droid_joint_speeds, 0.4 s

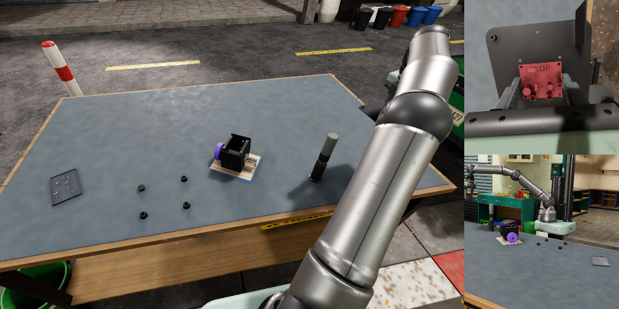R joints 46 46 4 45 -9 81 -138, 513 -506 264, 2 -17 -99, -100 -8 0, 62. Torso joints 430. Base. Camera 12 133 683, 69 -13 -71, -18 -98 0

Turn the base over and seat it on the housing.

[0.00, 0.00, 0.00, -0.01, 0.00, 0.00, 0.00, 0.53, 0.000, 0.000, 0.177, -0.005]
